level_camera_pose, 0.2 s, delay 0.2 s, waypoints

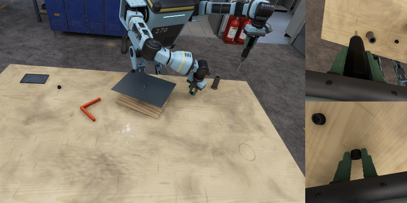R 337 803 1046, -2 99 15, 75 12 -65, 21. L 616 495 1130, 0 100 1, -100 0 -10, 33. Base. Camera 837, 6 65 75, 100 -10 0
R584701511498599515575512435021 L654624533500600501400500490033 B500500500

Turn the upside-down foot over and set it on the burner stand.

R586701512514592537583510445000 L654623533499600501400499491000
